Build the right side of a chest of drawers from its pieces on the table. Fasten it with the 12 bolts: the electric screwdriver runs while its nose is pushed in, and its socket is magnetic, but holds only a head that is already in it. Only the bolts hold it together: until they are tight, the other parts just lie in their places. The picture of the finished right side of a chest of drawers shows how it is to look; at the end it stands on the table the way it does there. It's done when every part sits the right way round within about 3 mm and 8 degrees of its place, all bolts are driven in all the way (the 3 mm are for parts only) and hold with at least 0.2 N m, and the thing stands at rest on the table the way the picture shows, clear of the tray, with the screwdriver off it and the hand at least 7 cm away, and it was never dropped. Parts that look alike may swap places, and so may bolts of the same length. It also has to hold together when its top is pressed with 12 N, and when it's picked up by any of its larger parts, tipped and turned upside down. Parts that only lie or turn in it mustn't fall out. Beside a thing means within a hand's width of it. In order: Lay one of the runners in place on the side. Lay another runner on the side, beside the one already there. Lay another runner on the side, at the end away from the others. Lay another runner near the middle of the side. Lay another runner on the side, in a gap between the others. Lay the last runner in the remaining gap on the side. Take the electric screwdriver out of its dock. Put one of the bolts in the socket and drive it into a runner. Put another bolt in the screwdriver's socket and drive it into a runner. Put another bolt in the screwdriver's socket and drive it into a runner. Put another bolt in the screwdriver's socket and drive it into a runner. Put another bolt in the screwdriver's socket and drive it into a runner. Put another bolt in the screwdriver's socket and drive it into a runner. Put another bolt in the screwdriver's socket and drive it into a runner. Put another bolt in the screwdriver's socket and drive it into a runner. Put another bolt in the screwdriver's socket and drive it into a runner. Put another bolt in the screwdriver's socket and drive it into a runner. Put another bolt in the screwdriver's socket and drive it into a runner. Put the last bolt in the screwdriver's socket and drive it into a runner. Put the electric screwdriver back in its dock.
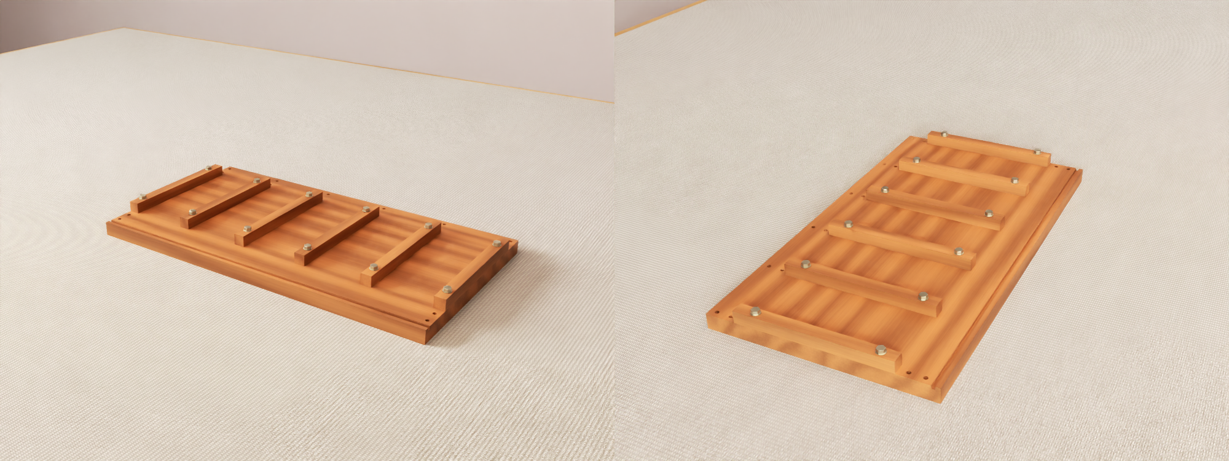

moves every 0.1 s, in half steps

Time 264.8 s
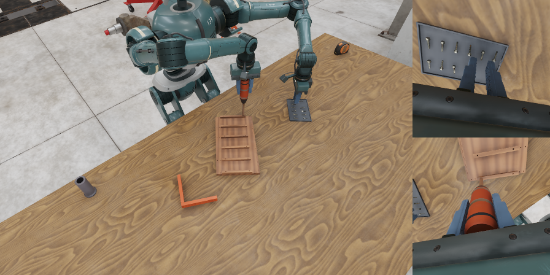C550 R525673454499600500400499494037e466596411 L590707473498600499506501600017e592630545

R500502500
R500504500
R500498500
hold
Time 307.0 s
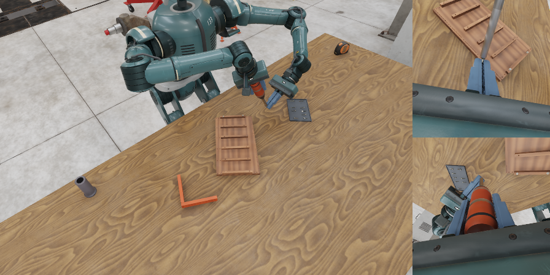C550 R535653432535589529407536500036e442603397 L547686442436557448436499577002e591641544

hold
L499494498
hold
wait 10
L501496497
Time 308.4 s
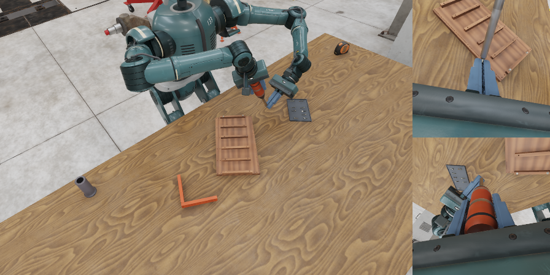C550 R535652432535589529407536500036e442603397 L547686442436557448436498577002e591640544

hold
hold
L502496499
hold
L502496499498500501500
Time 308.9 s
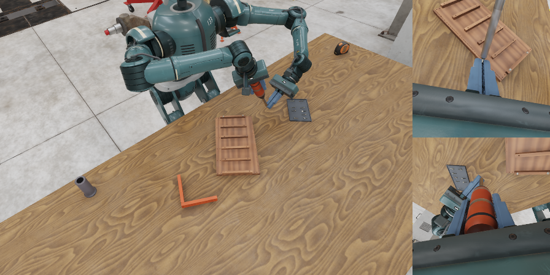C550 R535652432535589529407537500036e442603397 L548685442436557448436499577002e591640544

R499502503 L499498498
hold
L497496499
hold
L497496499
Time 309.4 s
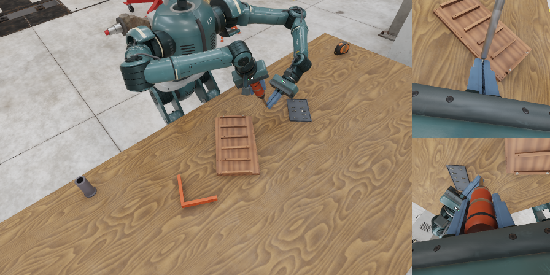C550 R535652432535589529407537500036e442603397 L548685442436557448436499577002e591640544

L496498500
hold
hold
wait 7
R501500502499496498500
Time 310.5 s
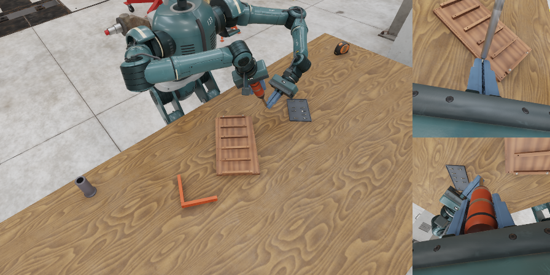C550 R535652432534589529407536499036e442603397 L547686442436557448436499577002e591640544

R501500502495490496500
R501500502490478492500
R501500502484460486500 L499498498
R501500502479446480500
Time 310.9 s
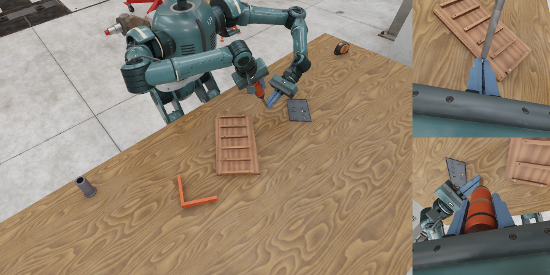C550 R535652432535589528412542476036e442604397 L547685442436557448436499577002e591640544

R502498503475436478500
R502498503472428477500e505514497 L498498501
R503498501471428475500
R501498502472432477500 L500502500
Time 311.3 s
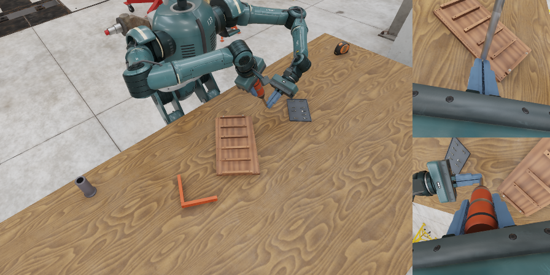C550 R535652432536589527446543428036e443607396 L547685442436556448436499577001e591640544

R501498502476438480500
R501498502481450484500
R500498500488466488500
R498498501493482492500
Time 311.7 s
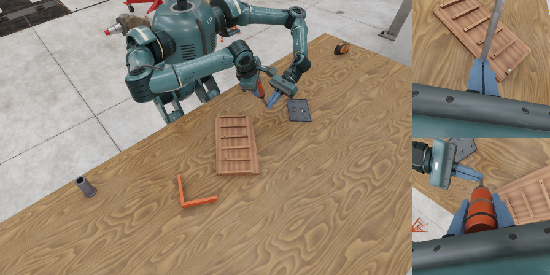C550 R535652432536589527476537410036e443611395 L547685442436556448436499577001e591640544

R498496501498494497500
hold
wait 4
R500498500
R500498500502498499500
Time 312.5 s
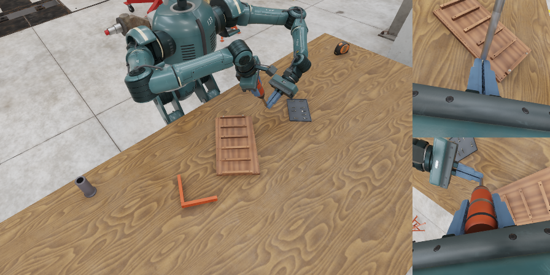C550 R535652432536589526478536409036e443611395 L547685442436556448436499577002e591641544

hold
hold
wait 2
L500502500500500500515
hold
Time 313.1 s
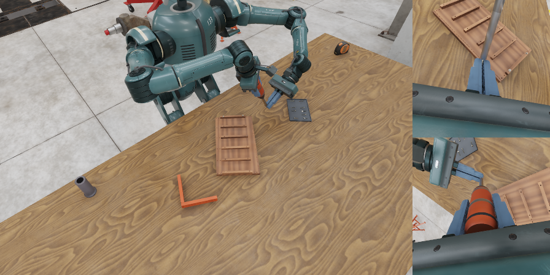C550 R535652432536589527478536409036e443611395 L547685442436556448436499577002e591641544

hold
hold
hold
L505496504
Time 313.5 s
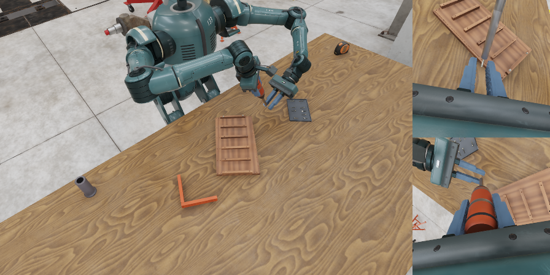C550 R535652432536589527478537409036e443611395 L547686442436556448436499577017e591641544

L510492508
L522488517501500497500e500484516
L533488524500502493500
L547496528502506485500
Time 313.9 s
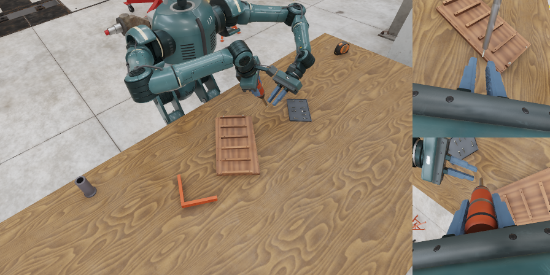C550 R535652432536589527478537409036e443611395 L552683445437558448437500577017e591638547

R498498501500502500500 L556506527504512476500
R498498501500506504500 L563516523506518464500
R497500502502512508500 L567524518510522454500
R493504504503522512500 L571530517512526451500
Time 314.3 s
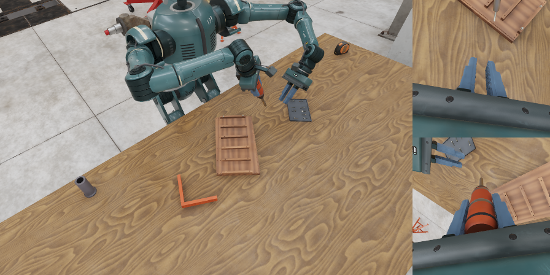C550 R535653433534590526471536412036e444610396 L568688451451578461451512586017e591635547

R490508506503532520500 L572532519515528451500
R486510508501540525500e517468516 L572528522516528453500
R486510508502546527500 L571526525517530455500e502478473
R486512508502550527500 L572526522521532457500
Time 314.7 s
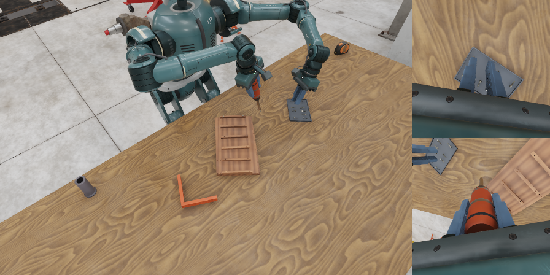C550 R532655434524596517438529427036e447604398 L584694456474595480477514596017e592631542

R486510508499552526500 L572528519522530459500
R484512508498552524500 L563534518520526464500
R483508510496552524500 L552536515516524472500
R484508508495552522500 L535540511510516482500
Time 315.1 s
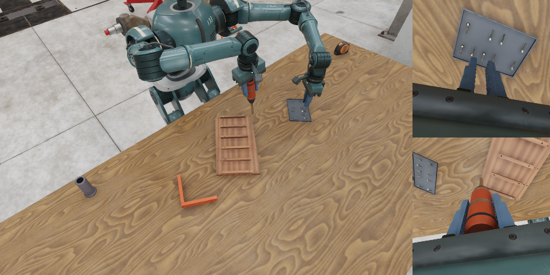C550 R528658436510599508411513456036e451598402 L597701460495600496498503600017e592630535

R486510508494554520500e524470528 L520540506508508490500
R488514507493550519500 L508530502
R490518506492542514500 L503516501
R493522504495528510500
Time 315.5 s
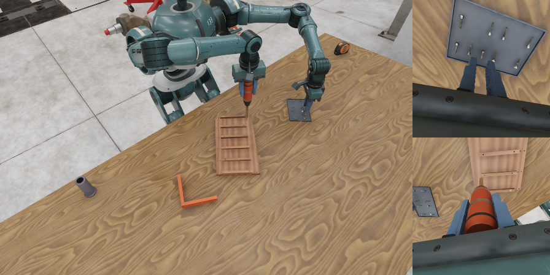C550 R526662438500600501401500489036e456593407 L599707461498600499500501600017e592632533

R494524501497516507500
R497522499498508504500
R498514501
R501506502
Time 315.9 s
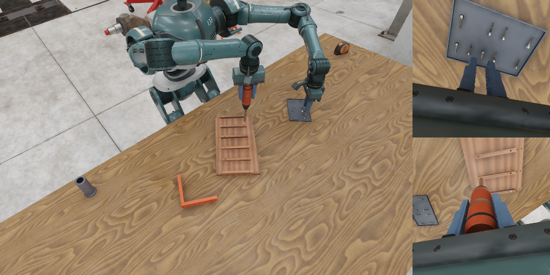C550 R525666438497600500400497494036e459594408 L599707461498600499500501600017e591632533

hold
hold
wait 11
R498498501
R499500503
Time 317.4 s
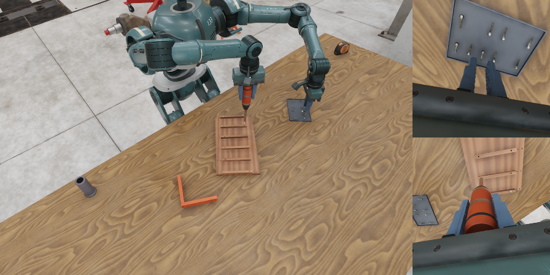C550 R525667438497600500400497494036e459594408 L599707461498600499500501600017e591632533

R499504503
R498506504
R498508504
R499508503
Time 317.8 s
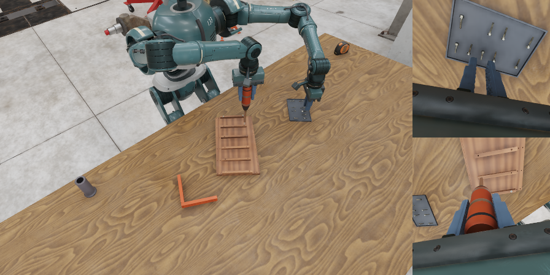C550 R525668438497600500400497494036e459595408 L599707461498600499500501600017e591632533

R500508504
R500506504
R499504503
R498502501
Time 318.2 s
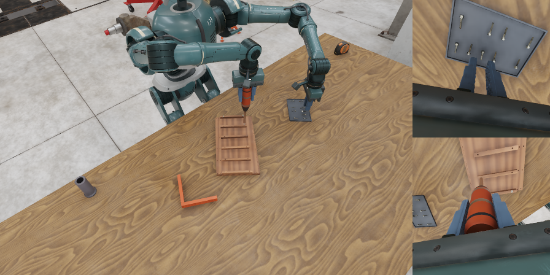C550 R525670439497600500400497494036e460596408 L599707461498600499500501600017e591632533

hold
R500500500
hold
R500500500
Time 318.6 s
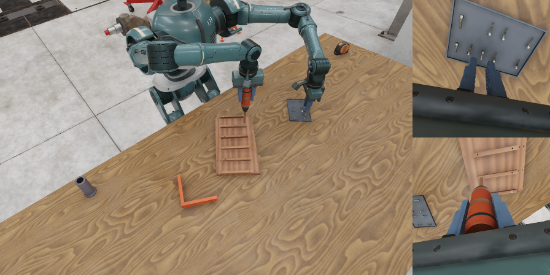C550 R525671439497600500400497494036e460596408 L599707461498600499500501600017e591632533

hold
R500500500
R500502500
R498502501
R498502501
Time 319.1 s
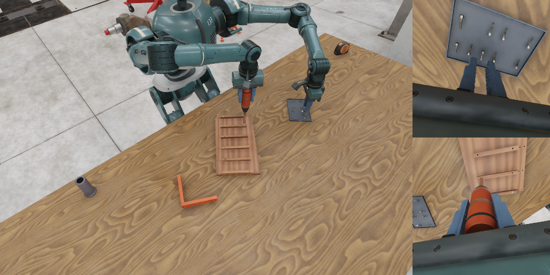C550 R525671439497600500400497494036e460596407 L599707461498600499500501600017e591632533

R500502500
R500502500
hold
R500502500
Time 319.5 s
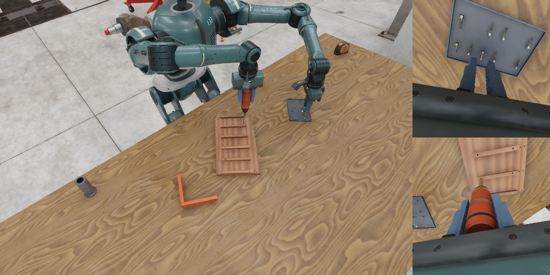C550 R525672439497600500400497494036e460597407 L599707461498600499500501600017e591632533

R500502500
hold
R500500500
hold
R500500500
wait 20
R501500502
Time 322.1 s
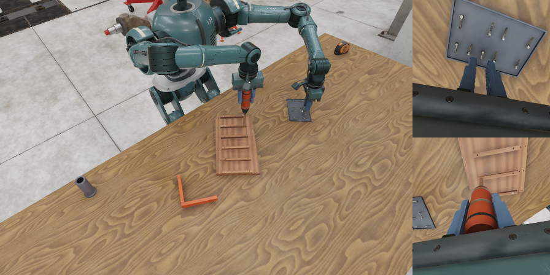C550 R525673439497600500400497494036e460597407 L599707461498600499500501600017e591632533

R501502502
hold
R500506500 L500502500
R500508500
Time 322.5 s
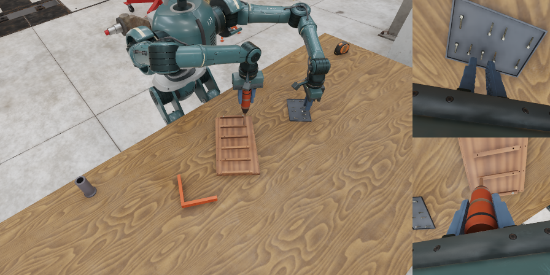C550 R525673439497600500400497494036e460597407 L599707461498600499500501600017e591632533

R500508500
R500508500
R500508500
R500508500
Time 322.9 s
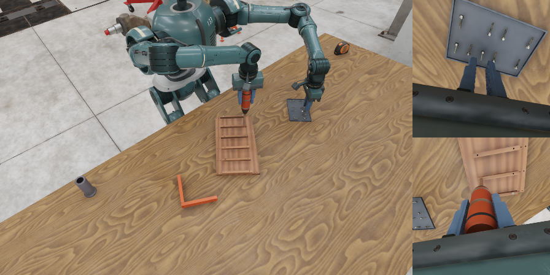C550 R525674439497600500400497494036e461597407 L599707461498600499500501600017e591633533

R500508500
R500508500
R500508500
hold
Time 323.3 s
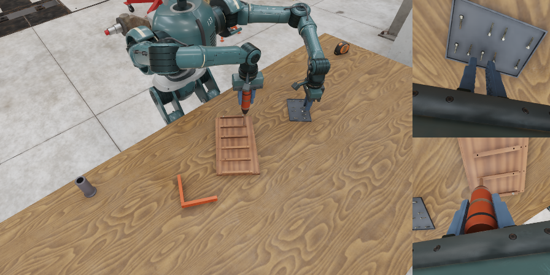C550 R525674439497600500400497494036e461598407 L599707461498600499500501600017e591633533

hold
hold
hold
hold
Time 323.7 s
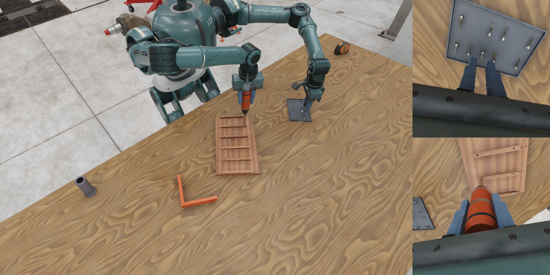C550 R525674439497600500400497494036e461598407 L599707461498600499500501600017e591633533

hold
L500500500
R500508500
hold
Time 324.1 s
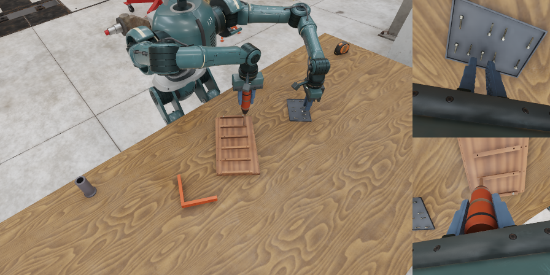C550 R525674439497600500400497494036e461598407 L599707461498600499500501600017e591632533

R500508500
R500508500
hold
R500508500
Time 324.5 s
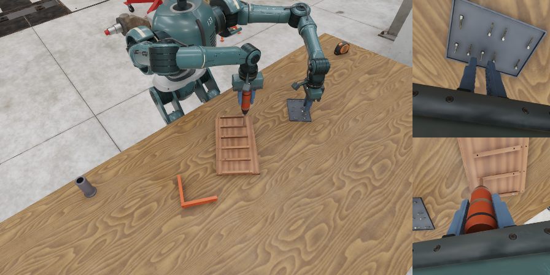C550 R525674439497600500400497494036e461598407 L599707461498600499500501600017e591632533

hold
R500508500
hold
R501510502
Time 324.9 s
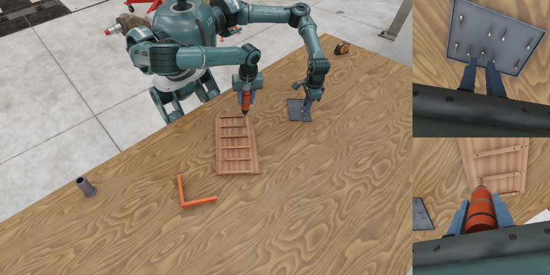C550 R525675439497600500400497494036e461598407 L599707461498600499500501600017e591632533

hold
R498508501 L500502500500500500493
L497506499
R499508498 L496510500
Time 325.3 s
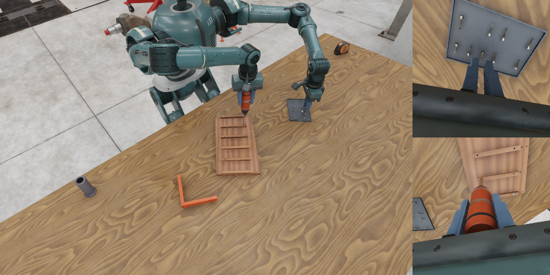C550 R525675439497600499400497494036e461598407 L599707461498600499500501600009e591633533

L496516500
R500508500 L497520499500498500500
L500518500
R500508500 L501516502
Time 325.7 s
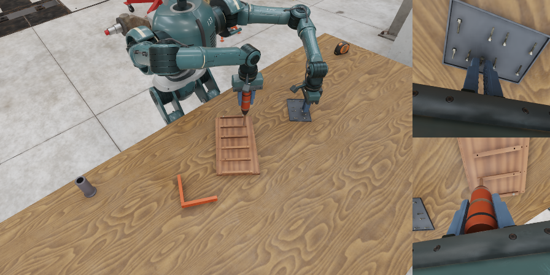C550 R525675439497600500400497494036e461598407 L598711461498600499499501600009e591634533

L501512502
R500508500 L503510501
L502506499
L502504499
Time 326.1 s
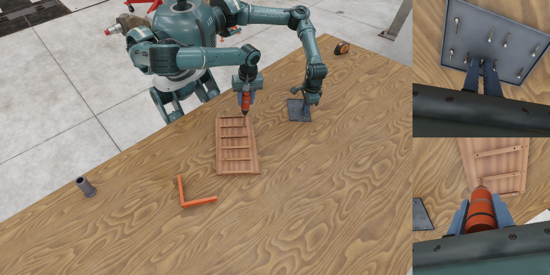C550 R525675439497600500400497494036e461598407 L598713461498600499499501600009e591635532

hold
R500508500 L500504500500500500491
hold
hold
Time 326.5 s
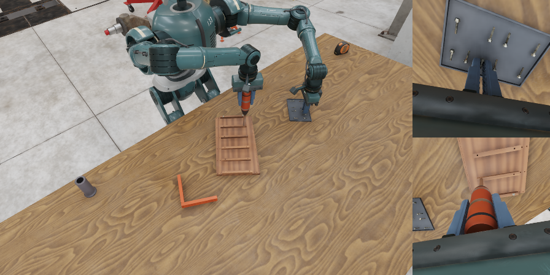C550 R525675439497600499400497493036e461598407 L598713461498600499499501600006e591635532

hold
hold
hold
hold
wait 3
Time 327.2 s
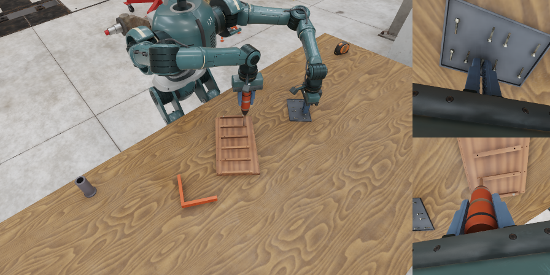C550 R525675439497600500400497494036e461598407 L598713461498600499499501600006e591635532

L500504500500500500509
hold
L500502500
L500498500e501492497
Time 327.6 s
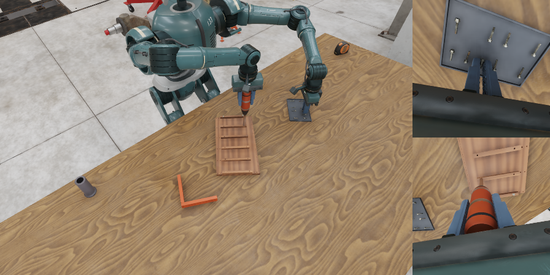C550 R525675439497600500400497494036e461598407 L598713461498600499499501600007e591635532

Re501498502 L500492500500500500515
L500484500500500500510
L500478500
L502474499
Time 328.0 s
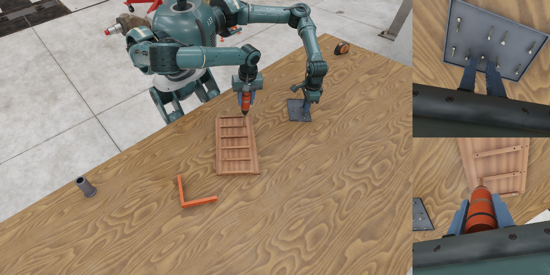C550 R525675439497600500400497494036e461598407 L598709461498600499499501600017e591633533

L502478499
L502486499
hold
L500498500
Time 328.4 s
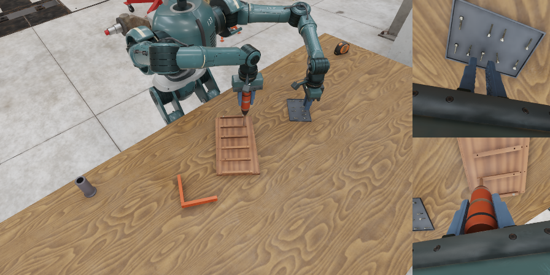C550 R525675439497600500400497494036e461598407 L598706461498600499499501600017e592632533

L500500500
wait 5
R501504502
R498500501502500499500
R495498499504500495500
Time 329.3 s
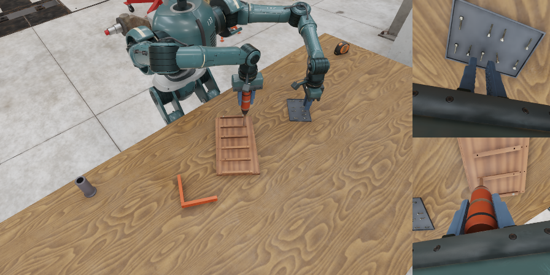C550 R525675439498600500400498494036e461597407 L598706461498600499499501600017e592632533

R489498493508500490500
R484498489514500484500
R477500486516500481500
R475502482518500480500
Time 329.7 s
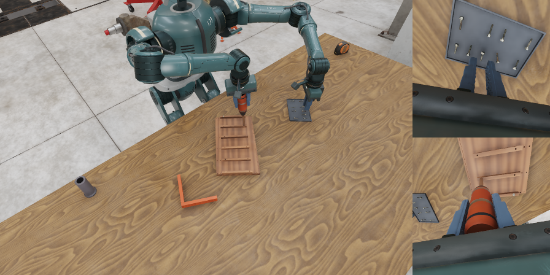C550 R522675437508599507401509494036e450599401 L598706461498600499499501600017e592632533

R474506481520500479500
R474508481521500478500
R475508482518500480500
R479504485516500483500
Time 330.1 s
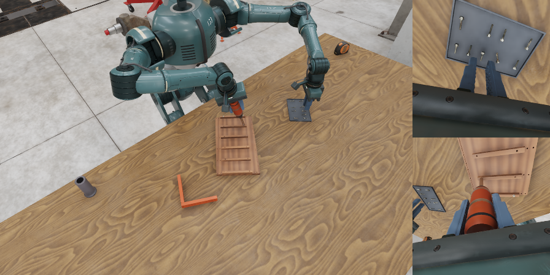C550 R516676432526594522404528497036e433607395 L598706461498600499499501600017e592632533

R481492488512500488500e451514492
R486476492508500493500
R497456495
R510440497502500499500
